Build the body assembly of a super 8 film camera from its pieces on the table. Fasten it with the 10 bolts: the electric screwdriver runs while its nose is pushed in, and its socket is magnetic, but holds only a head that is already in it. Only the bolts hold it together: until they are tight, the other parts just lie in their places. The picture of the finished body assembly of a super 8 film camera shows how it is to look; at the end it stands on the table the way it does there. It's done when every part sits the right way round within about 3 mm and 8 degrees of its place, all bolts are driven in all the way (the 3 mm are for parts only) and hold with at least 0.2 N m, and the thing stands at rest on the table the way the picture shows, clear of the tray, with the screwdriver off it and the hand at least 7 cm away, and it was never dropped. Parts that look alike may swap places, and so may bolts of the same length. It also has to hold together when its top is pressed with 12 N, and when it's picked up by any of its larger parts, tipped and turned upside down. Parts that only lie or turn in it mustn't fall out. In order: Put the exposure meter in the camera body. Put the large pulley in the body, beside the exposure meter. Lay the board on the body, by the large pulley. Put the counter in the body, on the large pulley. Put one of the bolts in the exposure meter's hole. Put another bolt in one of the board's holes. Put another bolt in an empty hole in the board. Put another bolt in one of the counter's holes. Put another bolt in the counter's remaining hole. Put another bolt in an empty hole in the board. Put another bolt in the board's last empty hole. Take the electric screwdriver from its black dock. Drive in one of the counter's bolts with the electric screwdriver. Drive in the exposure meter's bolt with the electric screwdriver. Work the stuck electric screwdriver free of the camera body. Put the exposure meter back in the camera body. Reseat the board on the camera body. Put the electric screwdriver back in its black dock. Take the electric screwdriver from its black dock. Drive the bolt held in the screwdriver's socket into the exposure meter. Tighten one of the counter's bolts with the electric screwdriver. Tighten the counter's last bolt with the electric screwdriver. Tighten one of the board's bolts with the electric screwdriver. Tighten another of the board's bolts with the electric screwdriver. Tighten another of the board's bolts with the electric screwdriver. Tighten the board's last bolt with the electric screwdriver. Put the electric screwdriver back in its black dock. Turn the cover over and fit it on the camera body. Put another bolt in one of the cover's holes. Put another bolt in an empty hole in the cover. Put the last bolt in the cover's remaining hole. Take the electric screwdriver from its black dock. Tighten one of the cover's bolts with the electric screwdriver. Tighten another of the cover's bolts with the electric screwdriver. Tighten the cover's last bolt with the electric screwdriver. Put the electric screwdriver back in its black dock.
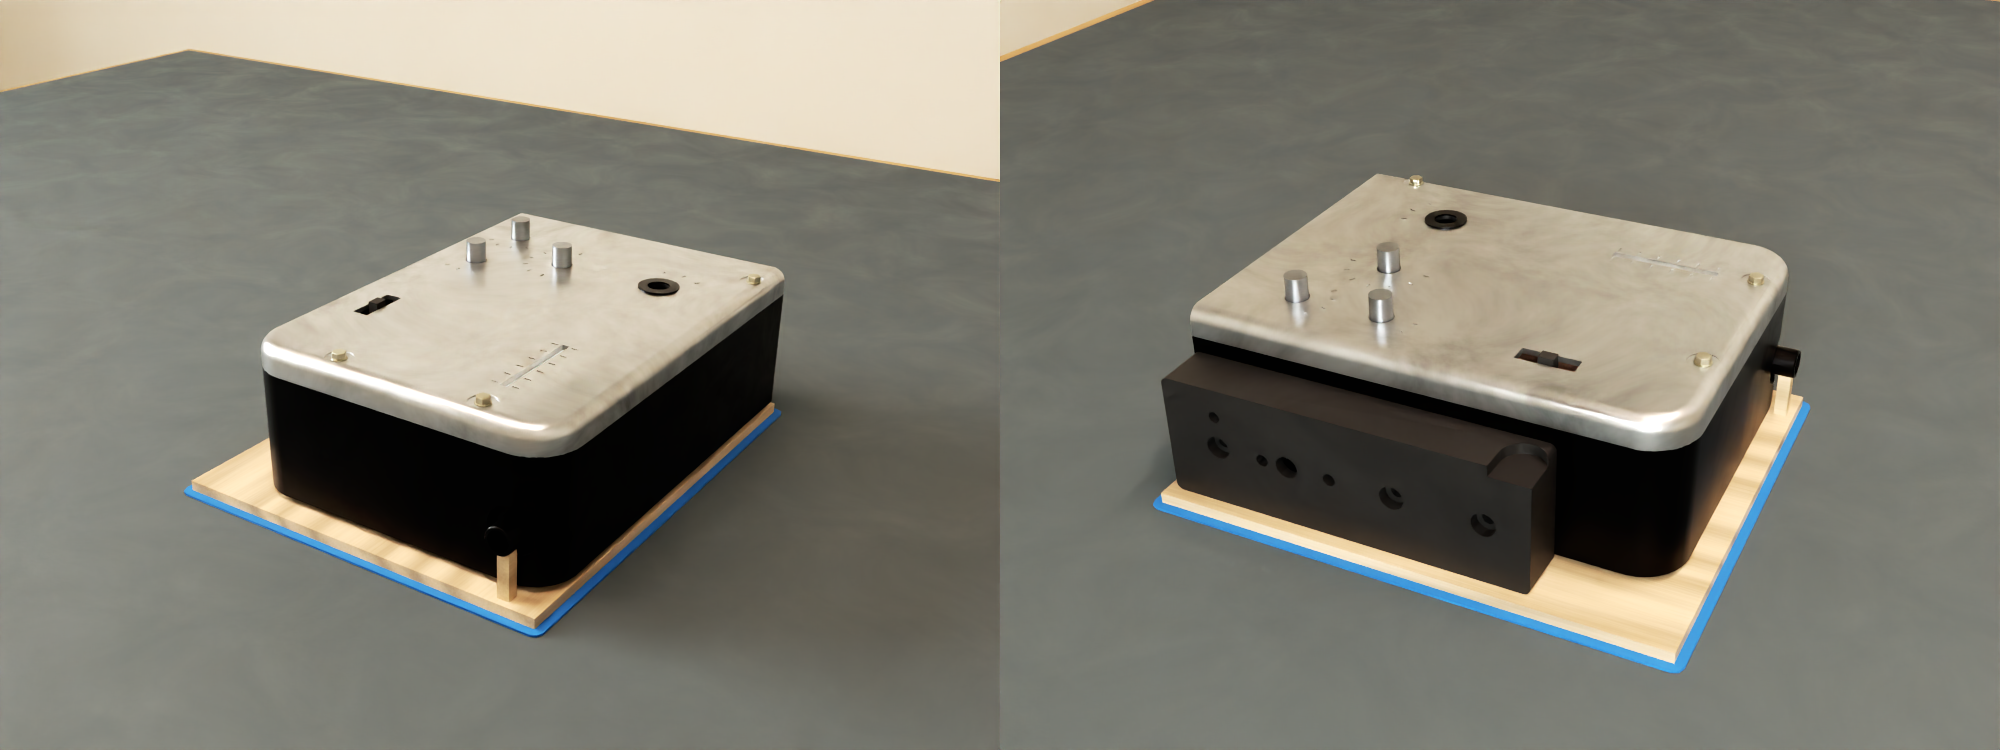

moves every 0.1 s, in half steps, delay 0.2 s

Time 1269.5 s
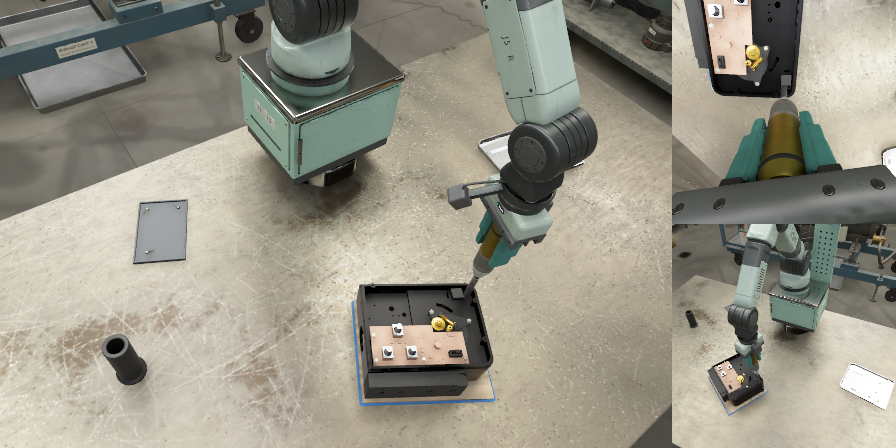C553 R571655356503600503471498596034e533542402

hold
hold
hold
hold
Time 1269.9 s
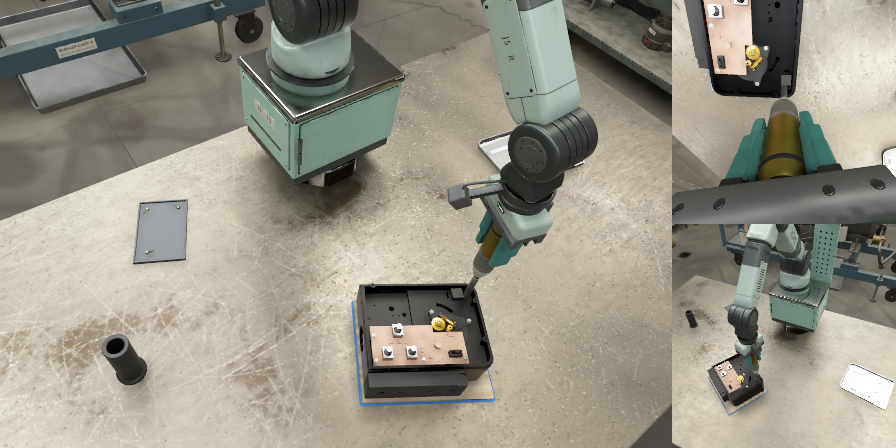C553 R571655356503600503471498596034e533542402

hold
hold
hold
hold
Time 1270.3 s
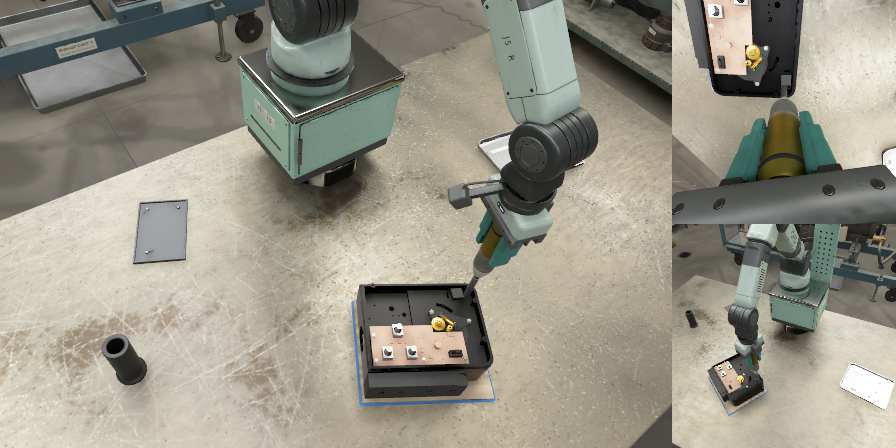C553 R571655356503600503471498596034e533542402

hold
hold
hold
hold
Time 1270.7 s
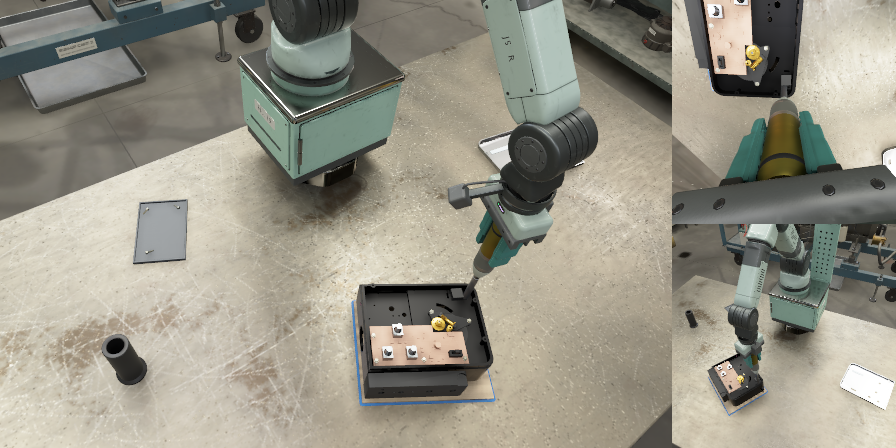C553 R571655356503600503471498596034e533542402

hold
hold
hold
hold
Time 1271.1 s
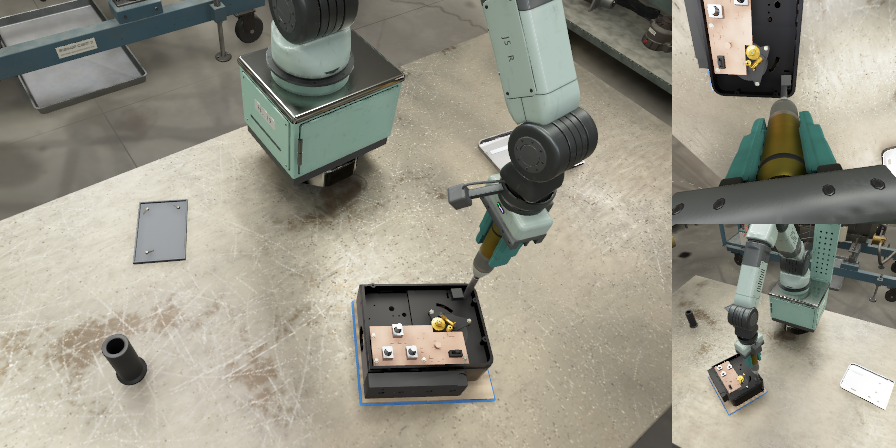C553 R571655356503600503471498596034e533542402

hold
hold
hold
hold
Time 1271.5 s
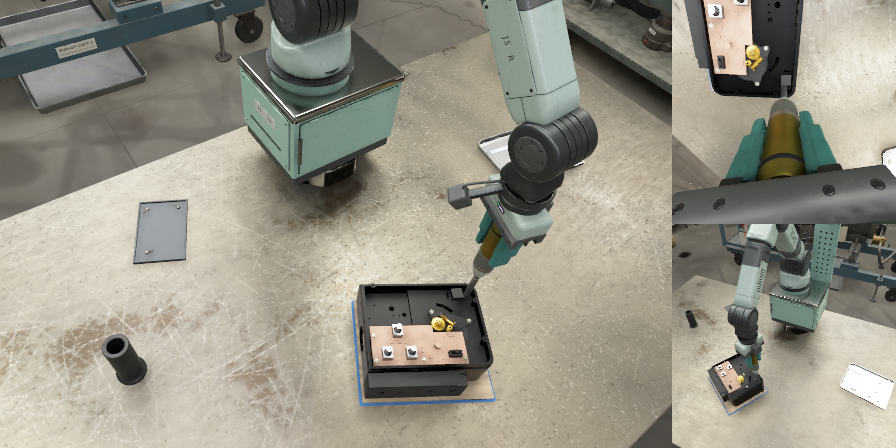C553 R571655356503600503471498596034e533542402

hold
hold
hold
hold
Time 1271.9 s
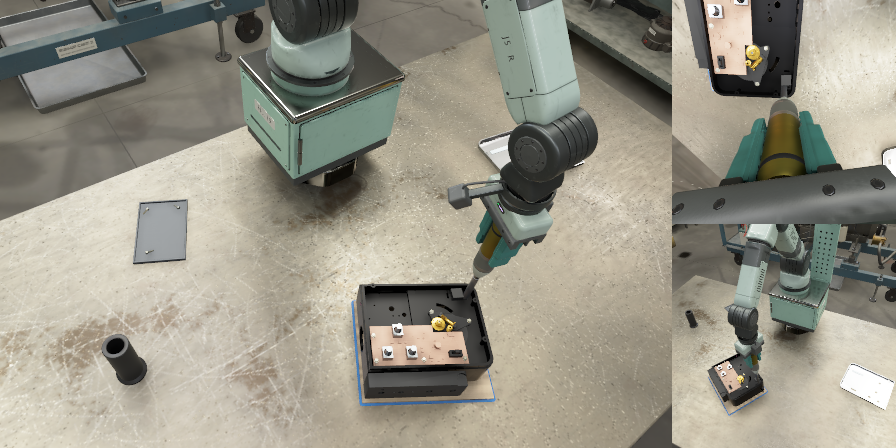C553 R571655356503600503471498596034e533542402

hold
hold
hold
hold
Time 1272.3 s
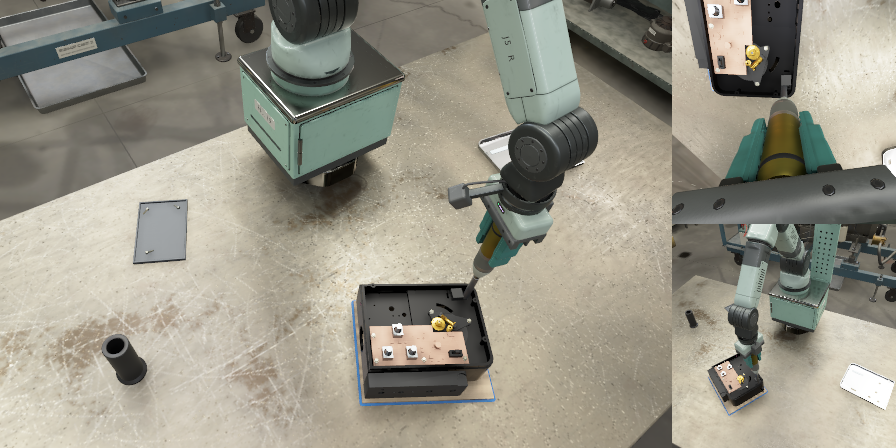C553 R571655356503600503471498596034e533542402

hold
hold
hold
hold
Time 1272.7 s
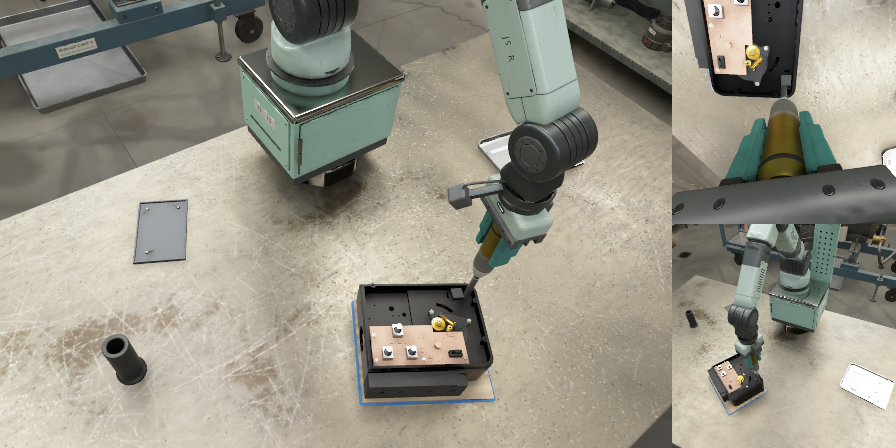C553 R571655356503600503471498596034e533542402

hold
hold
hold
hold
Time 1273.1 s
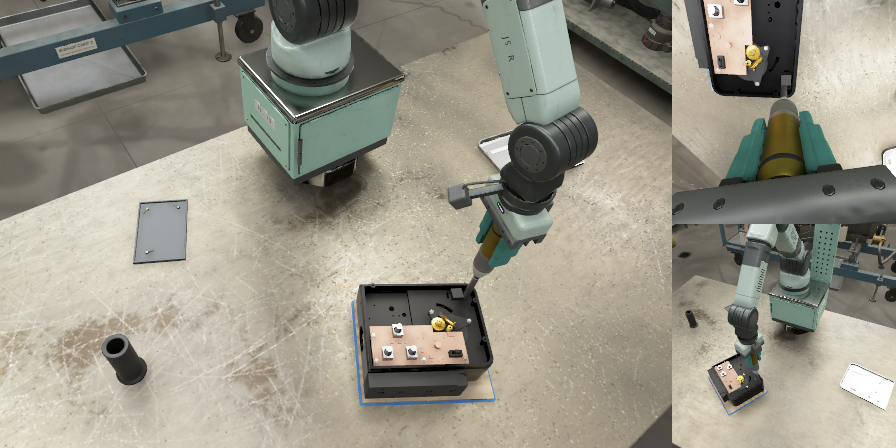C553 R571655356503600503471498596034e533542402

hold
hold
hold
hold
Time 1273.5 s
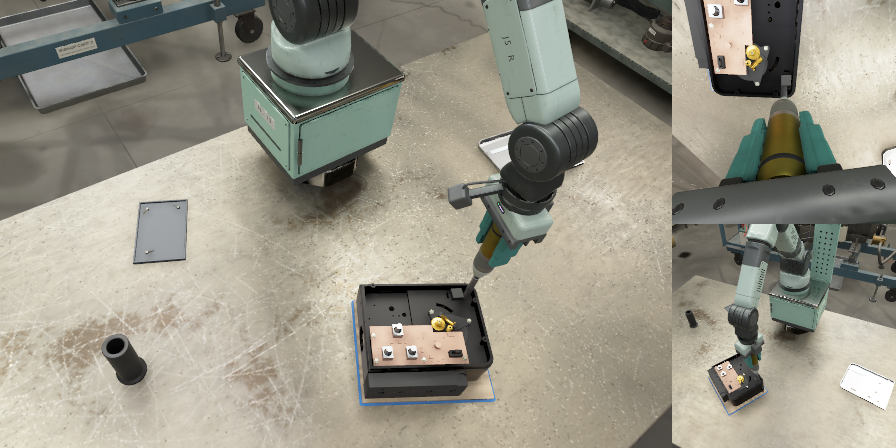C553 R571655356503600503471498596034e533542402

hold
hold
hold
hold
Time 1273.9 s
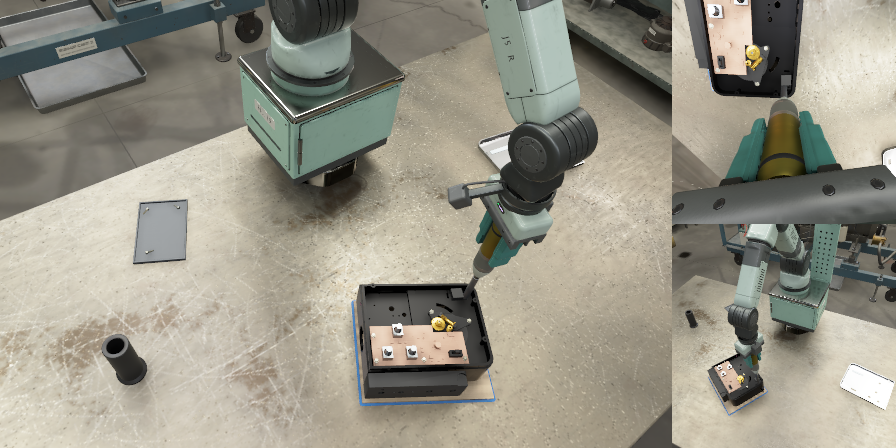C553 R571655356503600503471498596034e533542402

hold
hold
hold
hold
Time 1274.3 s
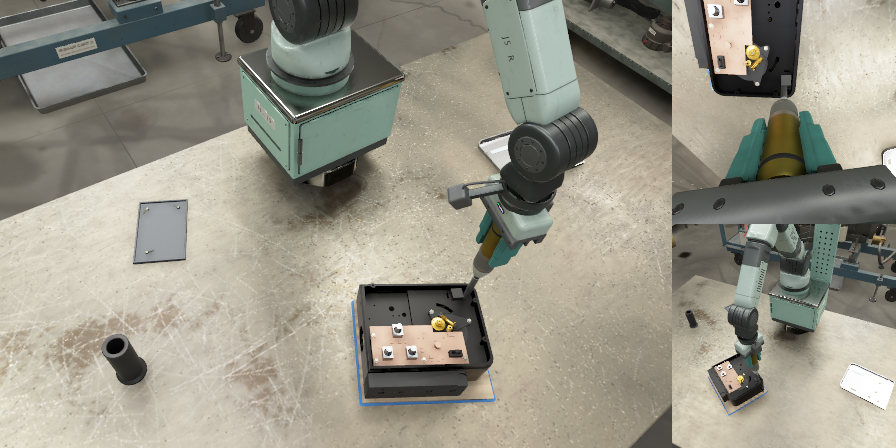C553 R571655356503600503471498596034e533542402

hold
hold
hold
hold
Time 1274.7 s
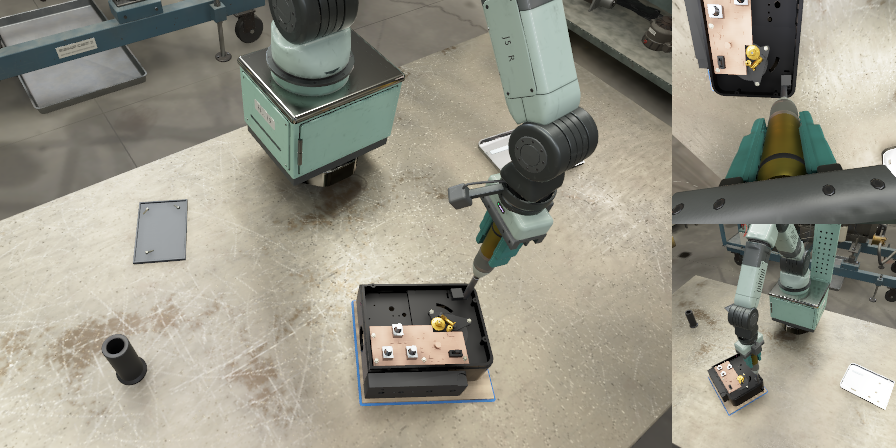C553 R571655356503600503471498596034e533542402

hold
hold
hold
hold
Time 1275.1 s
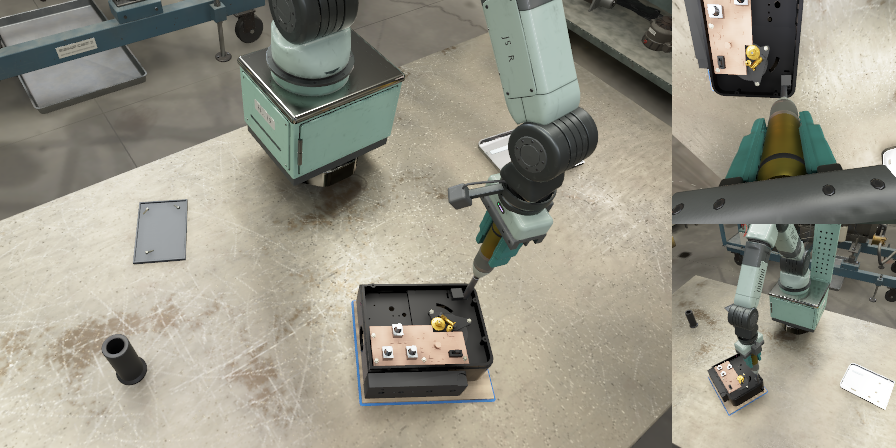C553 R571655356503600503471498596034e533542402

R497498499498500501500
hold
R500498500500498500500
hold
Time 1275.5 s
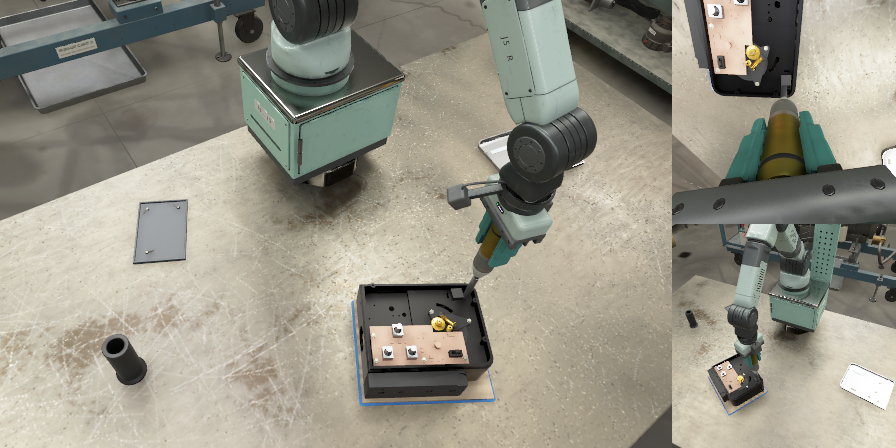C553 R571655356504600503471498596034e533542402

R500498500500500500500
hold
R500498500
hold
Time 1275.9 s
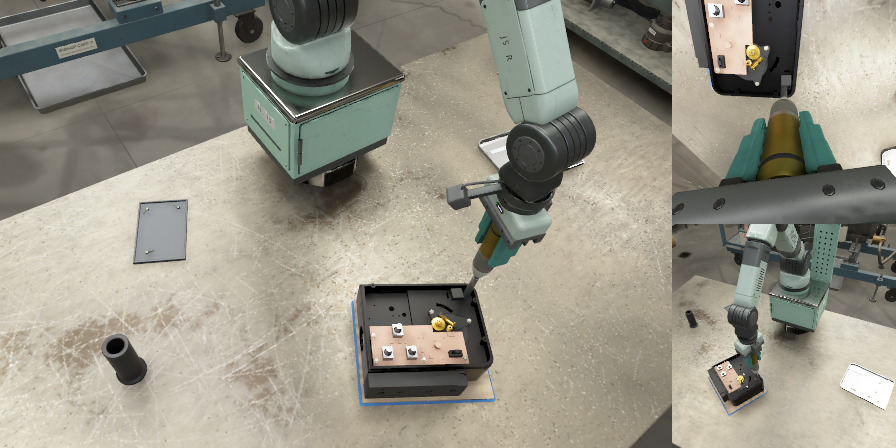C553 R571655356504600503471498596034e533542402

hold
hold
hold
hold
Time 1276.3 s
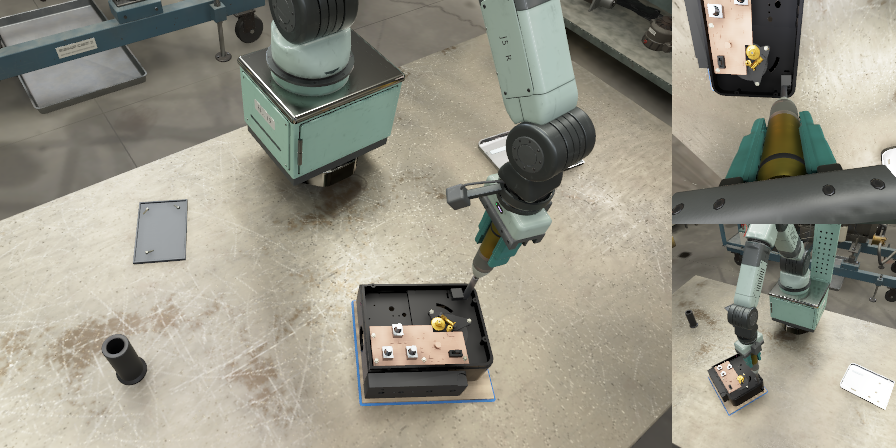C553 R571655356504600503471499596034e533542402

hold
hold
hold
hold
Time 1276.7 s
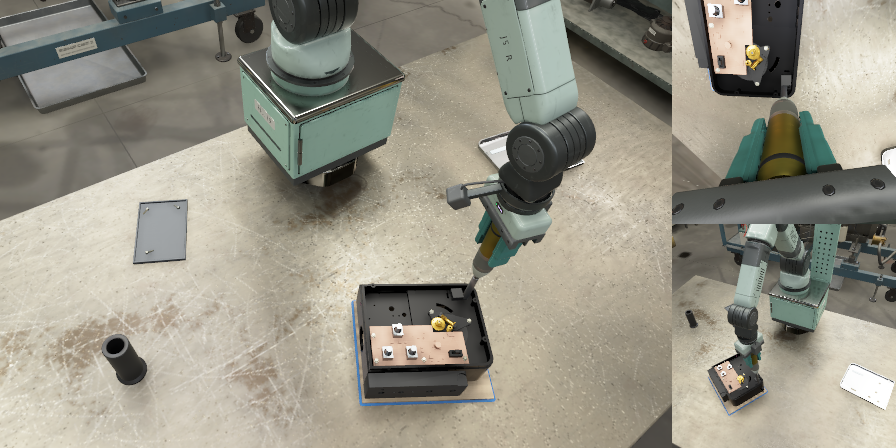C553 R571655356504600503471498596034e533542402

hold
hold
hold
hold
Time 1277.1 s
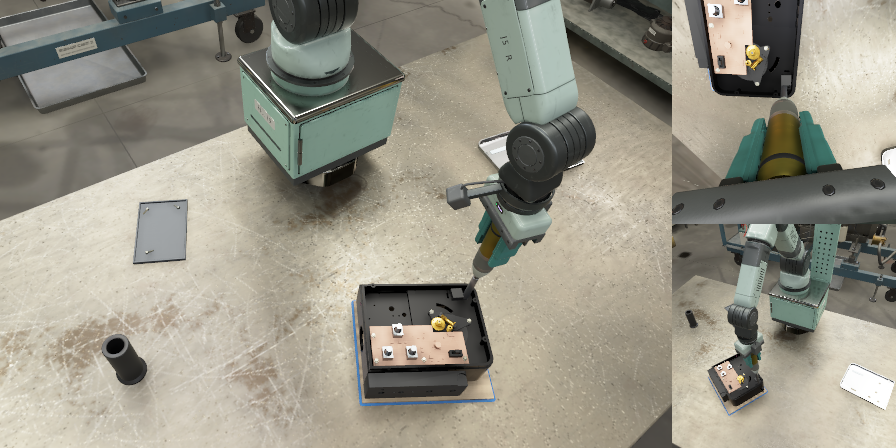C553 R571655356504600503471498596034e533542402

hold
hold
hold
R500498500500504500500
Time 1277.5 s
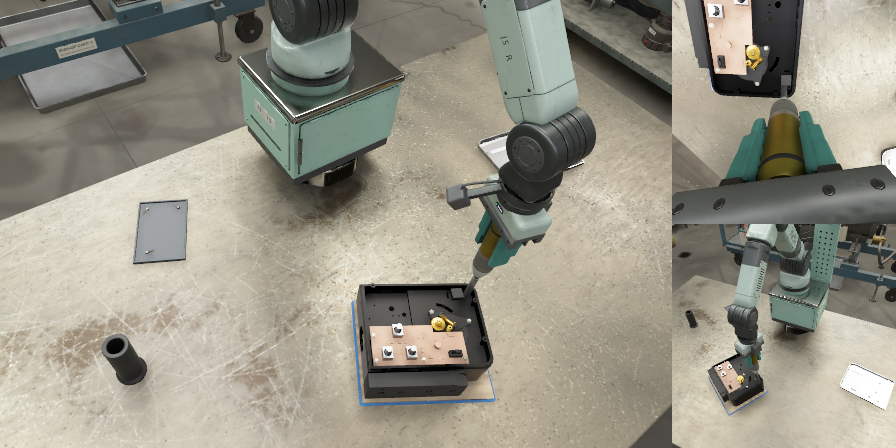C553 R571655356504600503471498596034e533542402

R502498499500516500500
R502498499502530499500
R500498500502536499500
R500498500500536500500
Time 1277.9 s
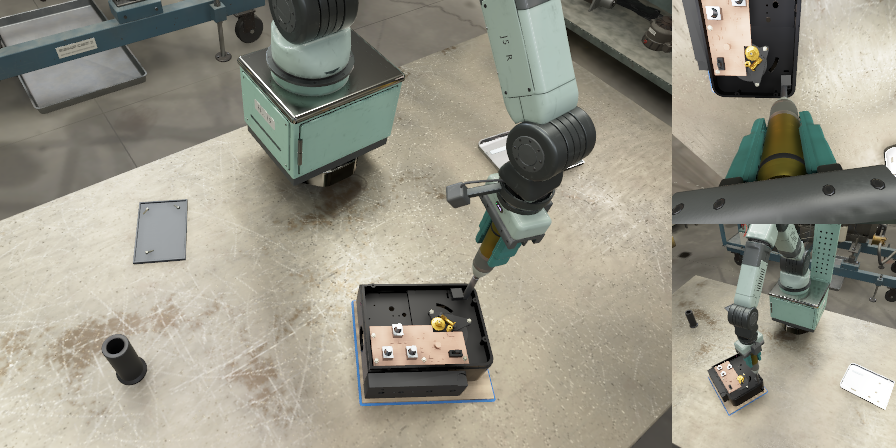C553 R571655356504600503479498598034e533542403

R500498500500538500500
R502498499503538501500
R502498499503538501500
R500498500502536499500
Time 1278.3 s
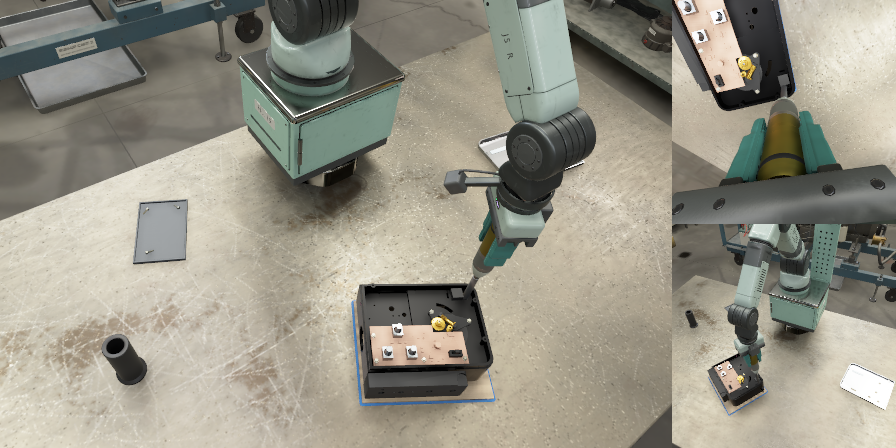C553 R571655356504600502503497600034e535542404

R501498502500536500500
R500498500502536499500
R502498499502536499500
R502498499502538499500
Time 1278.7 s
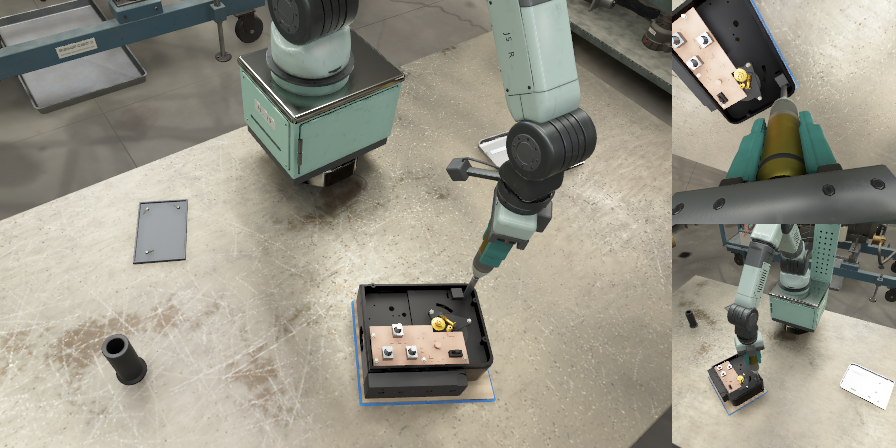C553 R571655356503600502534497594034e537542406

R503498501500538500500
R503498501500536500500
R500498500502536499500
R500498500502536499500
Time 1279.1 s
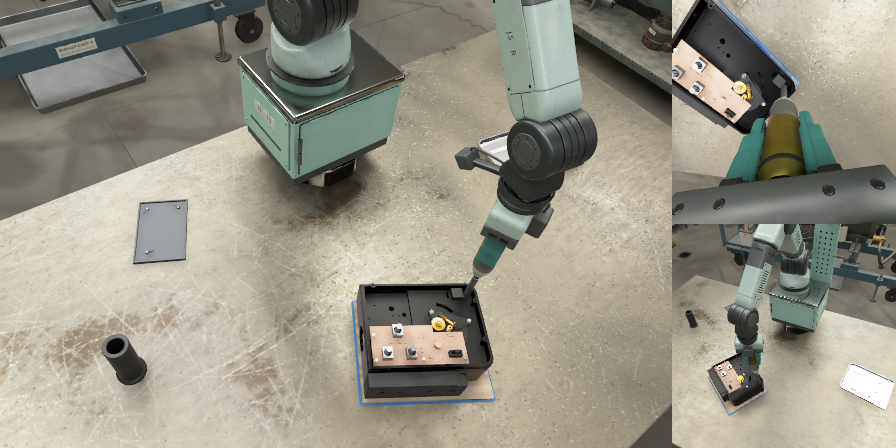C553 R571655355503600502556496583034e539542407

R500498500502538499500
R502498499503538501500
R502498499503536501500
R500498500502536499500e514502510
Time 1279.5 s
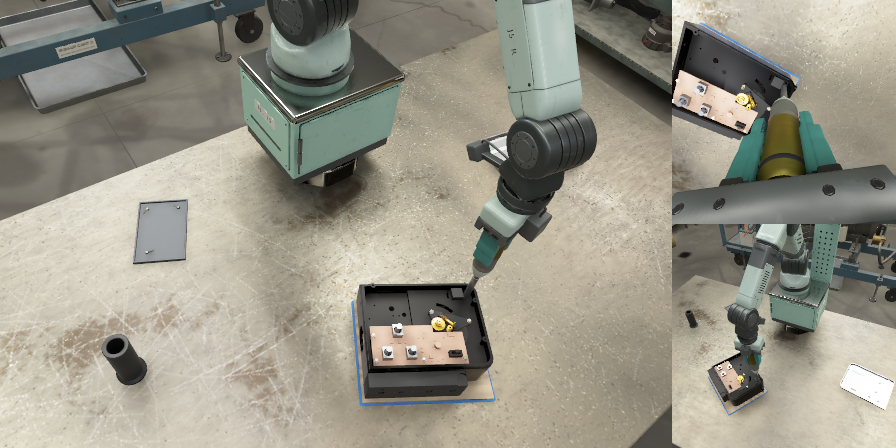C553 R571655355503600502576496564034e541542408

R501498502500536500500
R503498501500536500500
R500498500502536499500
R500498500502536499500
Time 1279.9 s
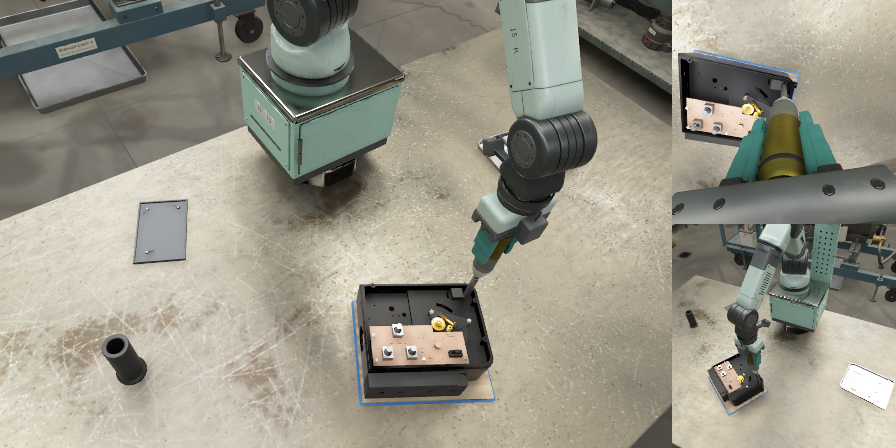C553 R571655355503600502592497538034e544543410

R503498501501536502500
R502498499503534501500
R501498502500520500500
hold
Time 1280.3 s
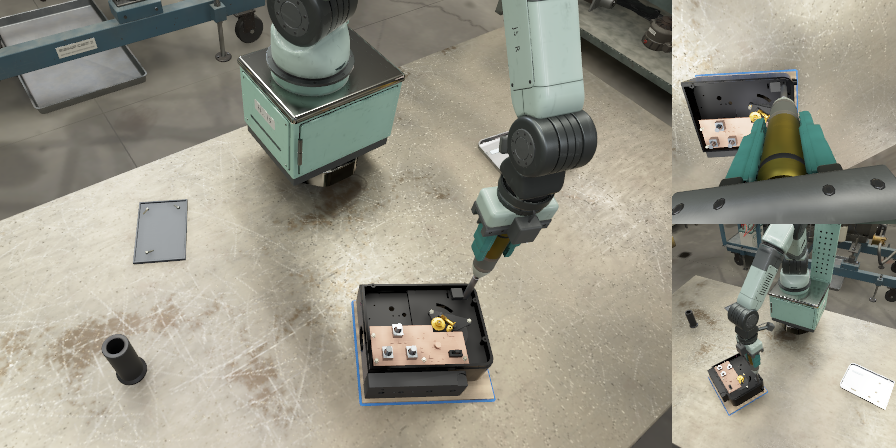C553 R571655355503600502599497515034e546544411

R500498500
R502498499502500499500
hold
hold
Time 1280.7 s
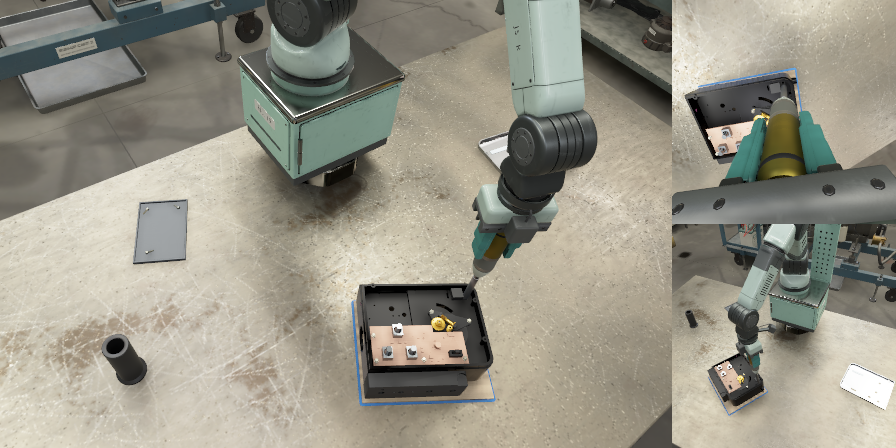C553 R571655355503600502600497506034e546544412

hold
hold
hold
hold
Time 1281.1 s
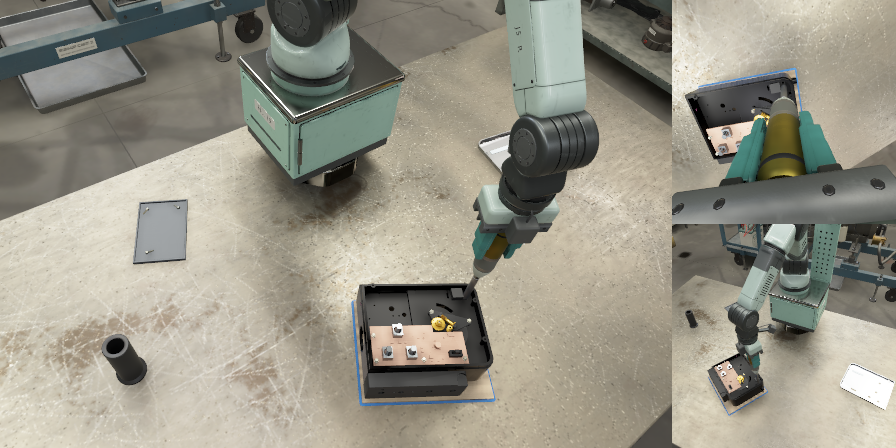C553 R571655355502600502600497506034e547544412

hold
hold
hold
hold
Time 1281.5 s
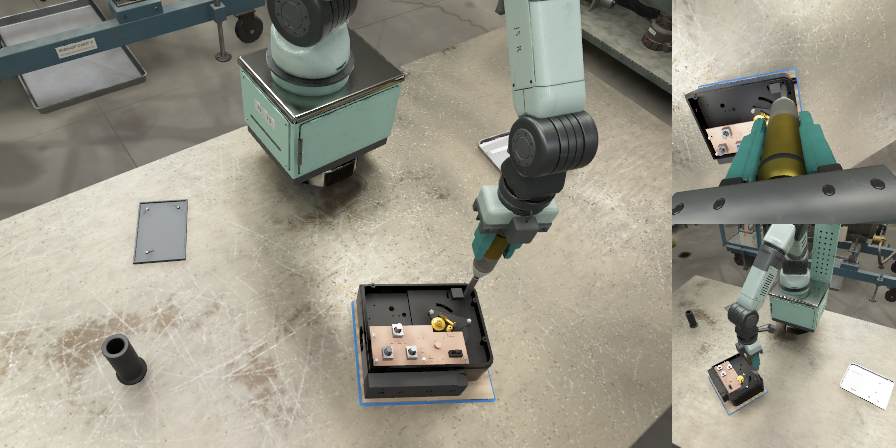C553 R571655355503600502600497506034e547544412

hold
hold
hold
hold
